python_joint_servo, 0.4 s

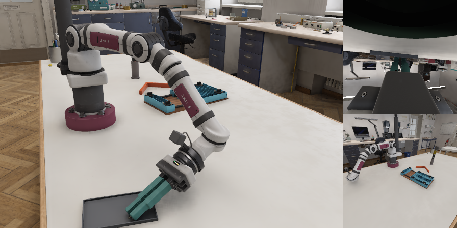R joints 65 83 52 -95 95 -73, 8 -530 776, -88 -25 -41, 27 -96 0, 7. Camera -106 -1009 1186, 35 86 -38, 93 -38 0
arm.servo_j([1.130, 1.455, 0.913, -1.664, 1.656, -1.270])
arm.gripper.move(0.007)

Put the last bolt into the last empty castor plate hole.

arm.servo_j([1.130, 1.454, 0.914, -1.664, 1.656, -1.271])
arm.gripper.move(0.004)
